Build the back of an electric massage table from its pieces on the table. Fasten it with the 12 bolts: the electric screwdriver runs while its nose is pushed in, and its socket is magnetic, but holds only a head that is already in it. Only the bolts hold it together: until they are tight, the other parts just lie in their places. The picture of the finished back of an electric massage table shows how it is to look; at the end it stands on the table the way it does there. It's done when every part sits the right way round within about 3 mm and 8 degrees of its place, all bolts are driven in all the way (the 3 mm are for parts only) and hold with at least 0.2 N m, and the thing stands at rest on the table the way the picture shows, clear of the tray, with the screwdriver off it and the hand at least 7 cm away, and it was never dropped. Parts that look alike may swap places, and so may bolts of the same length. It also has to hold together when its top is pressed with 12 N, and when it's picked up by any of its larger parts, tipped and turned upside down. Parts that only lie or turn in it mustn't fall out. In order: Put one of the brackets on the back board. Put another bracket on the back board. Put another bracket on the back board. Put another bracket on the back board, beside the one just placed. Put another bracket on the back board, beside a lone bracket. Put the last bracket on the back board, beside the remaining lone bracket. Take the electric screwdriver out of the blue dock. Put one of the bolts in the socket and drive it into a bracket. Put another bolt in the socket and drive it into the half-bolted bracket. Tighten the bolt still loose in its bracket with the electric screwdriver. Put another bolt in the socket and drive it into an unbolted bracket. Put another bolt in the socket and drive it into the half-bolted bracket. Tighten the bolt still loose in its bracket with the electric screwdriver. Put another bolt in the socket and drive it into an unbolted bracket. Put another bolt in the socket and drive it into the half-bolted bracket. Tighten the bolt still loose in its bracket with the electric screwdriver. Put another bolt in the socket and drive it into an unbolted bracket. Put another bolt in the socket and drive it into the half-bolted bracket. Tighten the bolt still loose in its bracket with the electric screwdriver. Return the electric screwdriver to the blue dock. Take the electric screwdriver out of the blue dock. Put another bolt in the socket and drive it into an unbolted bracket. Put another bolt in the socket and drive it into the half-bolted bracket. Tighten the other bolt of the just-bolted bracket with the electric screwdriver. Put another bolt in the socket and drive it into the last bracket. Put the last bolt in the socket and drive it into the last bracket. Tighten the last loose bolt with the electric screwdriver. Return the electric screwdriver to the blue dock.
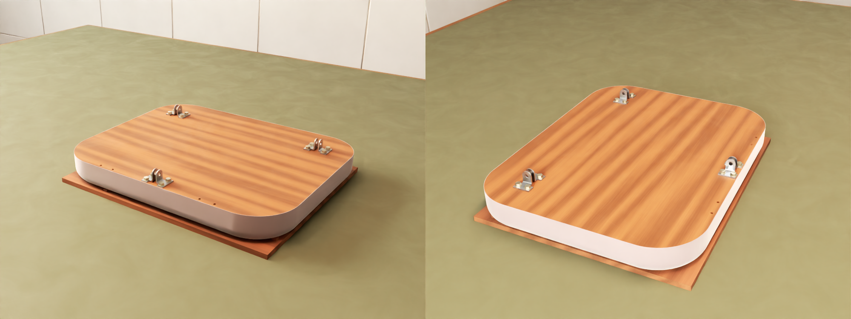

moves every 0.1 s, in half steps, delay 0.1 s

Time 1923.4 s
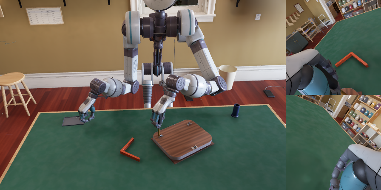C532 R403752569497600496429495430000t525548633i528568635m509555579e466749683 L519722525497600497562504578022t523462653i534419654m509419654e622712609

R511506487499460496500
R508504485499458496500
R508508485499458498500
R508508485499460498500
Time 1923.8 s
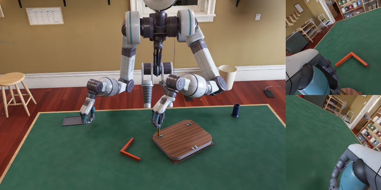C532 R405753566499600495453495412000t525548633i528568635m509555579e454747688 L519722525497600497562504578022t523462653i534419654m509419654e622712609

R508510485499460498500
R509510487501460498500
R507514488501460498500
R504518491499462496500
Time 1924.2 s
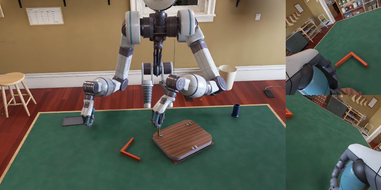C532 R407755563500600496479496402000t525548633i528568635m509555579e442744690 L519722525497600497562504578022t523462653i534419654m509419654e622712609

R502520493499466496500
R501518498499478498500
R499512498499488498500t500503499i500497499
R500508500t500501500i500499500
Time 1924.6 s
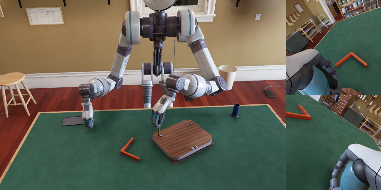C532 R408759562502600496499496400000t525548633i527568635m509555579e436742692 L519722525497600497562504578022t523462653i534419654m509419654e622712609

Rt500499500i500501500
R500500500
R498494501501498498500t500498500i500502500
R496488501503494495500t500497500i500504500m500499504
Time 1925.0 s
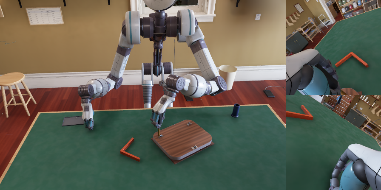C532 R408759562503600496500496400000t525547633i527569635m509555579e436742692 L519722525497600497562504578022t523462653i534419654m509419654e622712609

R494486502504492491500t499495500i499505500m500499508
R490482501505488486500i499504500m500498509
R484480502506484484500m500500508
R482482503507482481500i500501500m500500506
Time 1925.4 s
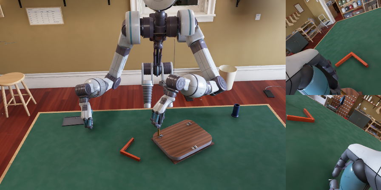C532 R407756562510600499508499400001t524542633i527574636m509553587e428740688 L519722525497600497562504578022t523462653i534419654m509419654e622712609

R482488503507482481500m500500503
R486490502506486486500m500501502
R490492503506490490500
R494496502
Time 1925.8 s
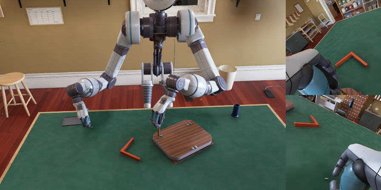C532 R405754563520598505518501402002t524541633i527575636m509554592e422737685 L519722525497600497562504578022t523462653i534419654m509419654e622712609

R496498501501498498500m500500501
hold
hold
hold
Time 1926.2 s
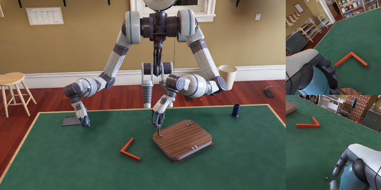C532 R404753563522597507520502402003t524541633i527575636m509554593e421736684 L519722525497600497562504578022t523462653i534419654m509419654e622712609

hold
Re439466535 Le440552531
hold
hold
L500496500
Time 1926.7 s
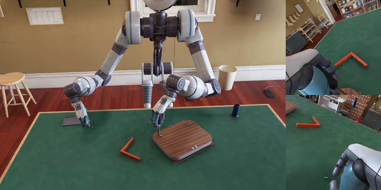C532 R404753563522597507520503402003t524542633i527575636m509554593e413731688 L519721525497600497562504578022t523462653i534419654m509419654e615719613

hold
R502500499
hold
hold
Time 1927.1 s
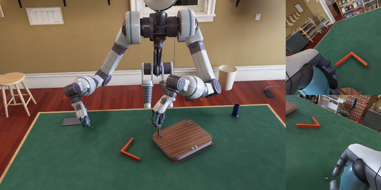C532 R404753563522597507520502402003t524542633i527575636m509554593e413732688 L519722525497600497562504578022t523462653i534419654m509419654e615719613

hold
hold
hold
hold
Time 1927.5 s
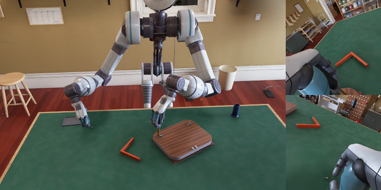C532 R404753563522597507520502402003t524542633i527575636m509554593e413732688 L519722525497600497562504578022t523462653i534419654m509419654e615719613

hold
hold
hold
hold
hold
hold
hold
hold
hold
hold
hold
hold
hold
hold
Lt502474491
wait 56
R502500499 Lt501474491
R504502499500498500500
R508504500 L500500500
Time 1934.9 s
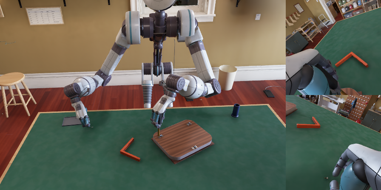C532 R404753563522597507520502402003t524542633i527575636m509554593e413732688 L519721525497600497562504578022t523462653i534419654m509419654e615719613

R512506499500496500500 L500502500
R516508498499494498500 L500504500
R517512495499492498500 L500508500
R517516495500492500500 L500510500
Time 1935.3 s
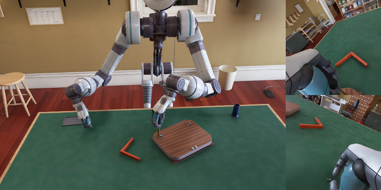C532 R407755563522597508525502403003t524542633i527575636m509554593e413732687 L519722525497600497562504578022t523462653i534419654m509419654e615719613

R515520496500494500500 L500510500
R512518497500496500500 L500510500
R508516498500496500500
R503512497 L502508499
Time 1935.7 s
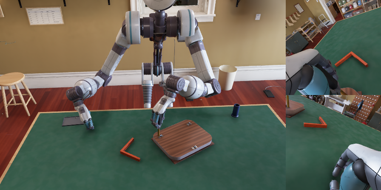C532 R410758562521597509528502404003t524542633i527575636m509554593e414732687 L519722525497600497562504578022t523462653i534419654m509419654e615719613

R501510498 L502508501
Rt500503500i500497500
Rt500505500i500495500
L500508500
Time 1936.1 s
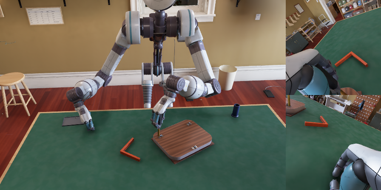C532 R410760562521597509529502404000t524543633i527573636m509554593e414732687 L519723525497600496562505578022t523462653i534419654m509419654e615719613

Rt501504500i501495500
Rt501503500i501495500 L498508501
Rt500503500i501495500
Rt500504500 L499508498
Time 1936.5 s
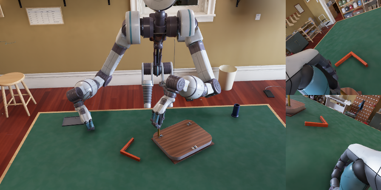C532 R410760562521597509529502404000t524548633i528567636m509554593e414732687 L519723525497600496562505578022t523462653i534419654m509419654e615719613

Rt500500499i500498499
R500502500t500502498i500497498m500500498 L501508498
Rt500503498i500496498m500499496
Rt501504498i501496498 L502510499
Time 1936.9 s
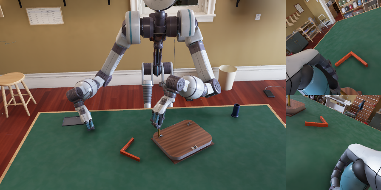C532 R410760562521597509529502404000t524549633i528565635m509554591e414733687 L519723525497600497562504578022t523462653i534419654m509419654e615719613

Rt501503499i501498499m500500496
R499500498m500500496 L502510501
R499496498i500498499m500500496
R499490498i500497499m500500497 L501508502
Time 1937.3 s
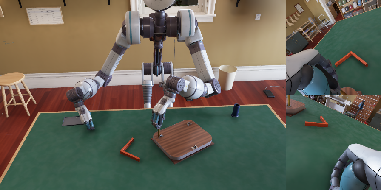C532 R410760562521597509529502404000t524549633i528564635m509554586e414732687 L519723525497600496562505578022t523462653i534419654m509419654e615719614

R500486500m500501498 L500508500
R500486500
R500488500t500504498 L499510498
R499492498
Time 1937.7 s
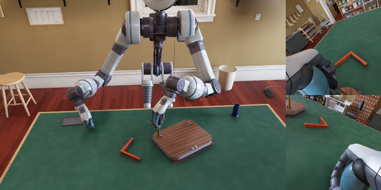C532 R410757562521597508529502404000t524549633i528564636m509555584e413732687 L519723525497600496562505578022t523462653i534419654m509419654e615719614

hold
hold
hold
Lt496474491
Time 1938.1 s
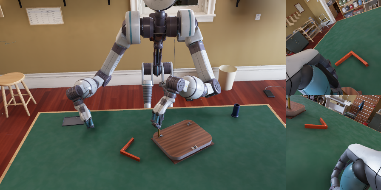C532 R410756562521597509529502404000t524549633i528564636m509555584e413732686 L519723525497600497562504579022t528462653i533418654m508421653e615719613

L500510500
hold
hold
L500510500
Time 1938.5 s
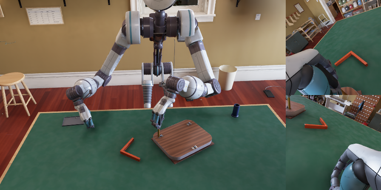C532 R410756562521597509529502404000t524549633i528564636m509555584e413732687 L519723525497600497562504578022t527462653i534418654m508420653e615719613

hold
hold
hold
Rt501504498 L499508498
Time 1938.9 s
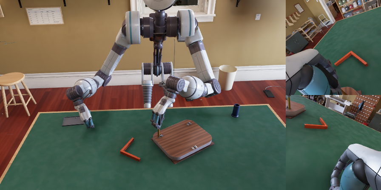C532 R410756562521597509529502404000t524549633i528564636m509555584e413732687 L519724525497600497562504578022t527462653i534418654m508420653e615719614

L499504498
L500498500
L500492500
L500484500
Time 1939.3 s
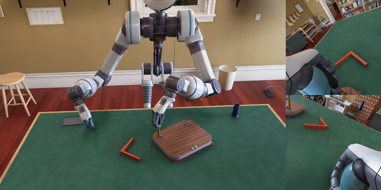C532 R410756562521597509529502404000t524549633i528564636m509555584e413732687 L519723525497600497562504578022t527461653i534418654m508420654e615719613

L499474498
L500464500t498474491
L501466502
L501478502
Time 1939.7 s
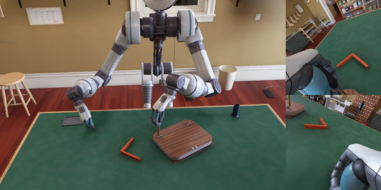C532 R410756562521597509529502404000t524549633i528564636m509555584e413732686 L519718525497600497562504578022t526462653i534418654m509420654e615718611

L499484498
L499490498
hold
hold
